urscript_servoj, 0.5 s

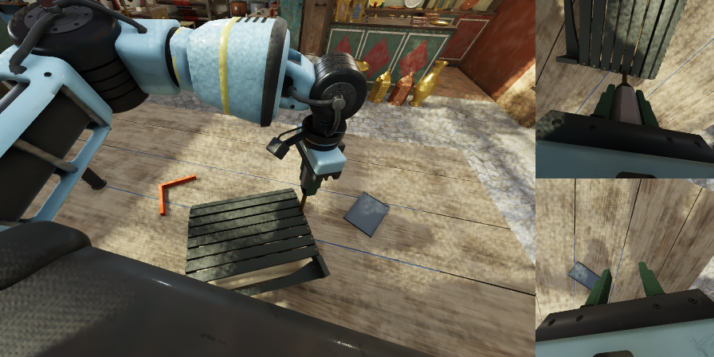R joints 97 74 -49 108 -88 112 -86, 432 -441 257, -1 0 -100, -89 -46 1, 46. L joints 134 13 -99 97 -74 83 19, 456 -3 225, 0 0 -100, 89 46 0, 34. Torso joints 399. Base. Head 15 50. Camera 190 20 539, 62 17 -77, 26 -97 0
servoj([1.6949, 1.2977, -0.8600, 1.8850, -1.5415, 1.9569, -1.4946]) # right
rq_move(148) # right
servoj([2.3397, 0.2222, -1.7275, 1.6881, -1.2970, 1.4529, 0.3329]) # left
rq_move(177) # left
set_torso([0.399])
set_base([0.000, 0.000, 0.0000])
set_head([0.2606, 0.8737])

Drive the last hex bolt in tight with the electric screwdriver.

servoj([1.6951, 1.2989, -0.8595, 1.8867, -1.5404, 1.9569, -1.4938]) # right
servoj([2.3513, 0.2286, -1.7126, 1.6890, -1.2837, 1.4634, 0.3300]) # left
rq_move(254) # left
set_base([0.000, 0.000, 0.0001])
set_head([0.2594, 0.8737])
